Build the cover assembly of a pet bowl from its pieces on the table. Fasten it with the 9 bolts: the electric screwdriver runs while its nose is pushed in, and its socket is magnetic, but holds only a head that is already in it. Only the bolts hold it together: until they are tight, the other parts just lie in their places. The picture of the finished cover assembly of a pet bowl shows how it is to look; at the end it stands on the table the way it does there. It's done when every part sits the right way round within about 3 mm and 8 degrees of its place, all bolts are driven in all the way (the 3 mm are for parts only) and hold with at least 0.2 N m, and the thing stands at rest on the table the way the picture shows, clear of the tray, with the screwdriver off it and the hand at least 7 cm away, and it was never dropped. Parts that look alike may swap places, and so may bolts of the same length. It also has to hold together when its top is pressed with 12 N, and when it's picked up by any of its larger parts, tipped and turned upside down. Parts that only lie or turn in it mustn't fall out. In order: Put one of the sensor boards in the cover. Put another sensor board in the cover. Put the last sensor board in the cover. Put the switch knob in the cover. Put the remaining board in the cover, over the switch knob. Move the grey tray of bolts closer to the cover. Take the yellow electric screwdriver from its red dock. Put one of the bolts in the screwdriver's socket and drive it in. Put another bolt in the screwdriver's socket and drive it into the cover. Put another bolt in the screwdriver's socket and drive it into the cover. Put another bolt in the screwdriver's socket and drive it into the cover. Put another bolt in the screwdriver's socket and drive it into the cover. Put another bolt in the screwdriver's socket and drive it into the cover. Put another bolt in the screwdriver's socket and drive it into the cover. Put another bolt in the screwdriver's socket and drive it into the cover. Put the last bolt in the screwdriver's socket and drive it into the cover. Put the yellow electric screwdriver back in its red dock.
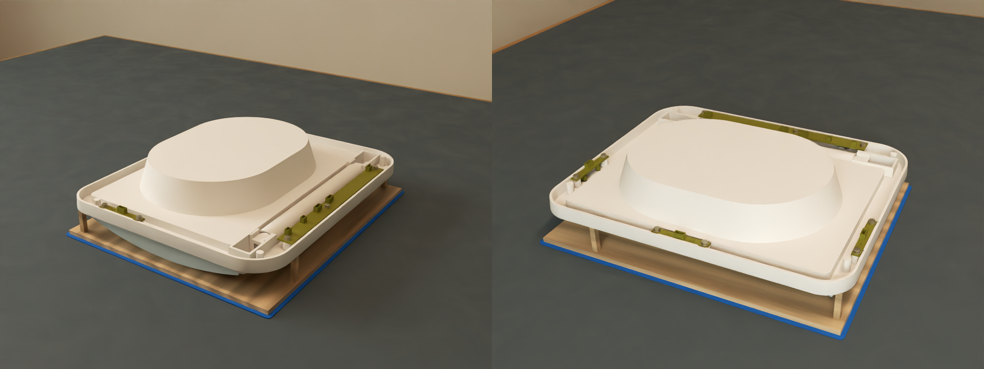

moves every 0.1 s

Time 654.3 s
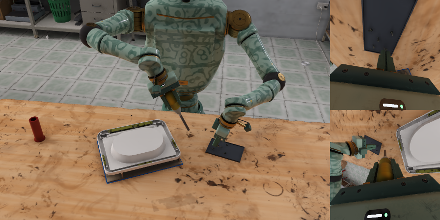C537 R515676491546589496412544484033e430621537 L555724490475596510466501406002e621674536

R521514492498501493500 L495497500509472502500
R514512498 L495498500509472502500
R508508500 L496498500509473502500
R504506500 L496498500510473502500
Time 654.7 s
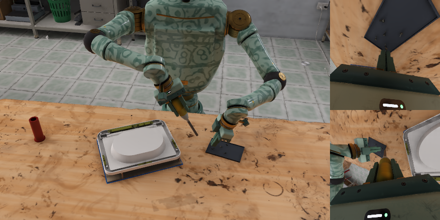C537 R521681490549587494414548484033e434627534 L553723490468594511508515401002e621674536

R501503500 L496498500510472502500
L496499500511472502500
R500499501500500499500 L496499500512473502500
L496499500512474502500
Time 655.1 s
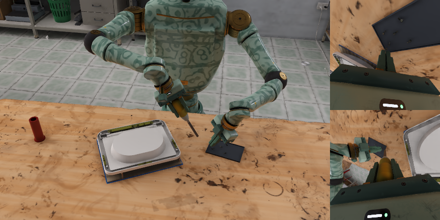C537 R521682490550587494414548484033e434628534 L551723489460591512546532417002e622673536

L496499500512474501500e500503502
L496499500513473501500
R500498501 L495498500513474501500
L496498500513474501500
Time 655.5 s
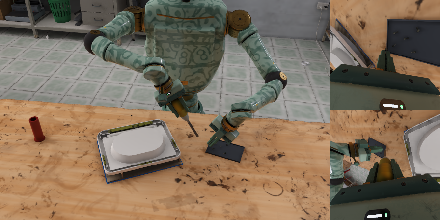C537 R521682490550586494414549484033e434628534 L549722489454588513573546450002e623674537

L496498499514474501500
L495498499514474502500
L495498500514475502500
L495498501515475501500
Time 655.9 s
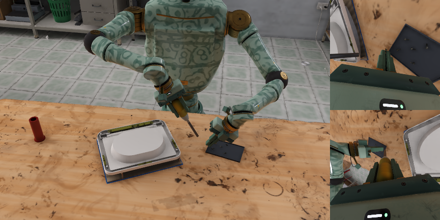C537 R521682490550586494414549484033e434628534 L548722489447584512584554493002e624673537

L496498500516475501500
L496497500516475502500
L496497500516476502500
L496498500517476501500
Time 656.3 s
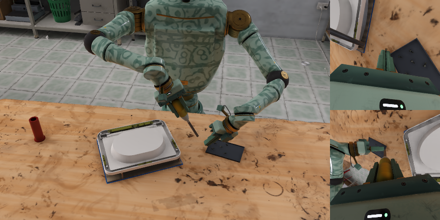C537 R521682490550586494414549484033e434628534 L546721488441580511577552537002e625673538

L496497500517476501500
L495497500517476502500
L495497500518477502500
L496497500519477501500
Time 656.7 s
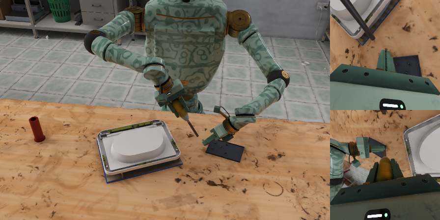C537 R521682490550586494414549484033e434628534 L544720488435575510555537575002e625673538

L496496499519478501500
L496495499518478502500
L496495500518479502500
L496495501518480502500
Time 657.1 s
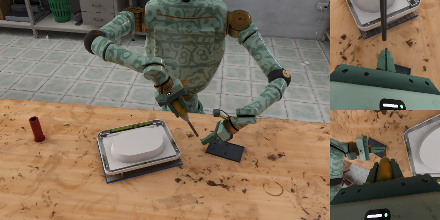C537 R521682490550586494414549484033e434628534 L542719488430571509526513596002e626672538

L495494500514484501500
L494492501510489501500
L495491501505494501500
L497493501
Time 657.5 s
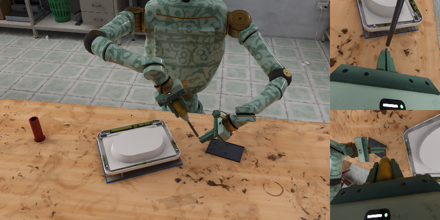C537 R521682490550586494414549484033e434628534 L540716488428569508511501599002e627671538

L498495501500500500500
hold
L500499501
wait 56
R501499501
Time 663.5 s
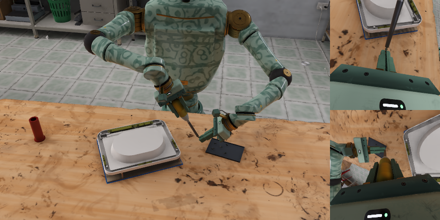C537 R521682490550586494414549484033e434628534 L540715488428569508511501599002e627670537

R502499501
R502500501
R501500501
R501500501
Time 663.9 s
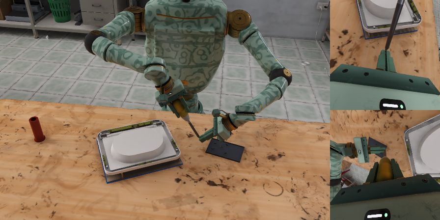C537 R521683490550586494414549484033e435628534 L540715488428569508511501599002e627670537

R501500501
R501500500
R501500500
R501501501
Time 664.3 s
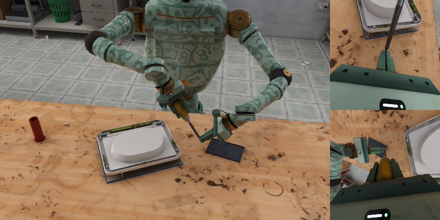C537 R522683490550586494414549484033e435628534 L540715488428569508511501599002e627670537

R502502501
R502503501
R503504501
R503504501
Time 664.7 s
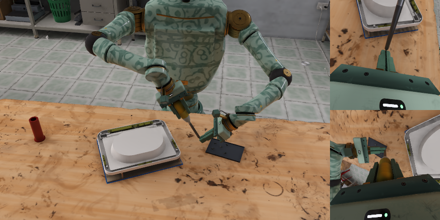C537 R522684490550586494414549485033e435629534 L540716488429570508511501599002e627670537

R503503501
R503503501
R502503501
R501503500
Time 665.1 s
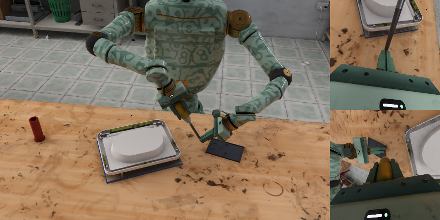C537 R523685490550587494414548484033e436629533 L540716488429570508511501599002e627670537

hold
R502502501
hold
hold
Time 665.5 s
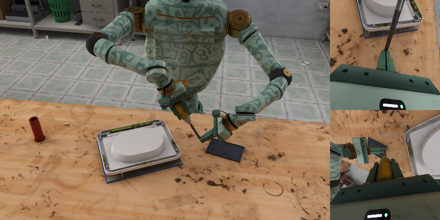C537 R523685490550587494414548484033e436629533 L540716488429570508511501599001e627670537

hold
R500501501
R500499500
R499498501
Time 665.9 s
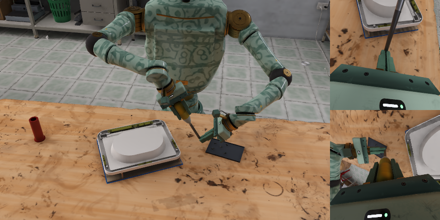C537 R523685490550586494414549484033e436629533 L540716488429570508511501599002e627670537

R499498501
hold
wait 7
R500499501
R500498501 L499499501500500501514
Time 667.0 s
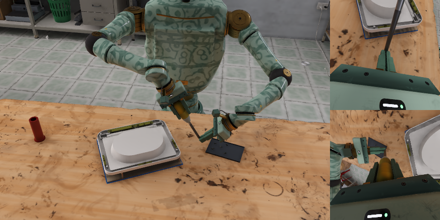C537 R522684490550586494414549484033e435629534 L540715488428569508511501599002e627670537

L500499501500500500509
hold
R500498500
hold
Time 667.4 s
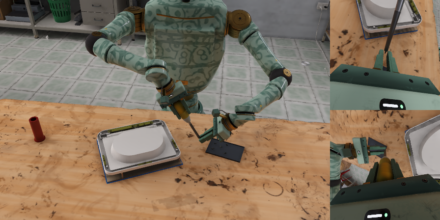C537 R522684490550586494414549484033e435629534 L540715488428569508511501599011e627670537

hold
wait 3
R498497501
R497495501
R497493501
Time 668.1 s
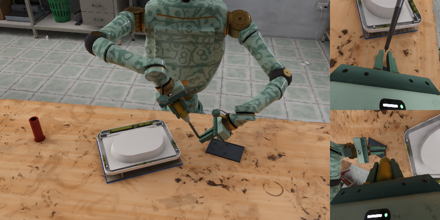C537 R522683490550586494414549484033e435629534 L540715488428569508511501599011e627670537

R497491501e498492501
R496491501
R495492501 L500499500
R496493501
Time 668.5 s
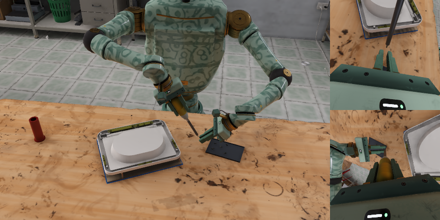C537 R520680490550586494414549484033e434626535 L540715488428569508511501599011e627670537

R497494501
hold
hold
hold
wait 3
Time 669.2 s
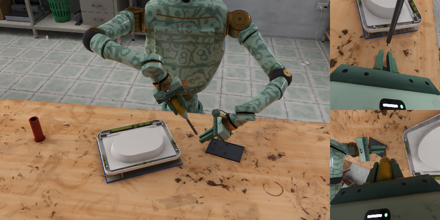C537 R519679490550586494414549484033e433626535 L540715488428569508511501599011e627670537

hold
hold
hold
hold
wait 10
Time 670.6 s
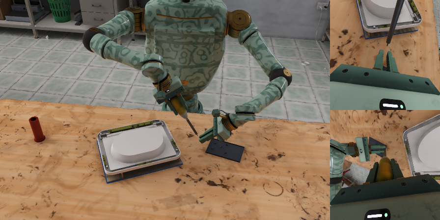C537 R519679490550586494414549484033e433626535 L540715488428569508511501599011e627670537

hold
hold
hold
hold
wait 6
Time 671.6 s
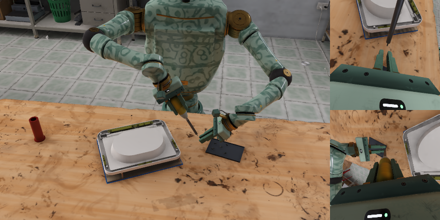C537 R519679490550586494414549484033e433626535 L540715488428569508511501599011e627670537

hold
hold
hold
hold
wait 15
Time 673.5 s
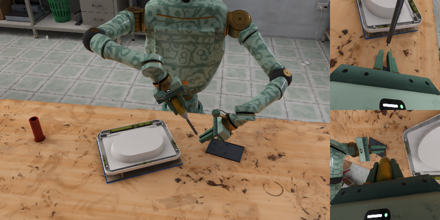C537 R519679490550586494414549484033e433626535 L540715488428569508511501599011e627670537

hold
hold
hold
hold
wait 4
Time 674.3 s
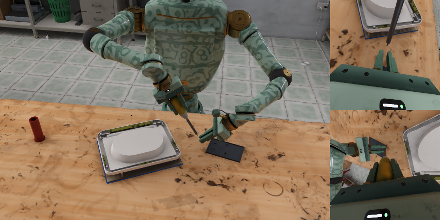C537 R519679490550586494414549484033e433626535 L540715488428569508511501599011e627670537

hold
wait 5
R499497501 L501498501
R497495500 L503496501
R492491497500500501500 L508494500500501499500
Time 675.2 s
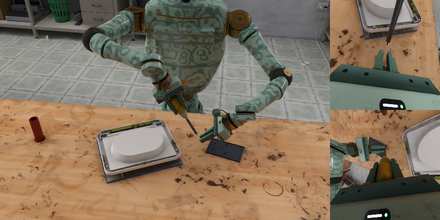C537 R519678490550586494414549484033e433625535 L540714488428569508511501599011e628670537

R484485491500500502500 L515493500498503495500
R477480484500500502500 L521494502496505489500
R470479478500500503500 L525498504494509482500
R464481474500500505500 L528503505493511477500
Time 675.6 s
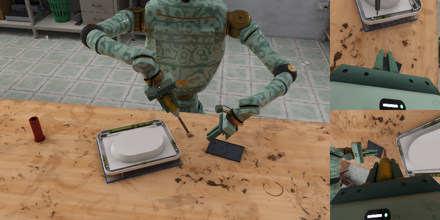C537 R509671483547588495412545485033e431622536 L549712488441580509520504598011e631664536

R461482473499500505500 L528508507492512475500
R460483475499500505500 L527511508491513474500
R459485478499500505500 L525515508491513474500
R458488480500501505500 L522518506492512475500
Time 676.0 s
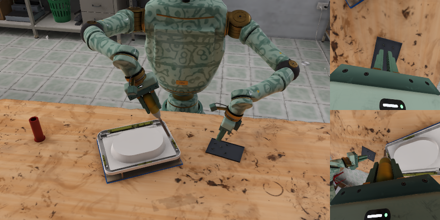C537 R494665473541591494409539484033e432619536 L559716491472596506537505593011e630658533

R456492483500501506500 L517520503494510480500
R454496485499500506500 L510519501496507485500
R451500488499500506500e498498502 L505514501497504492500
R450504491500501506500 L502508501499502497500e496507501
